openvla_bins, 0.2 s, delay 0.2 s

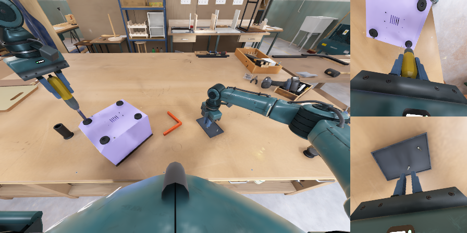R 179 39 657, 0 69 72, 36 67 -65, 15. L -384 -84 401, 0 69 72, -56 60 -58, 29. Base. Head 0 46. Camera 547, 0 -69 -72

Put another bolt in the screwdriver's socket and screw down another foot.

128 128 128 128 128 128 35 129 129 129 128 128 128 0 128 128 128 128 128
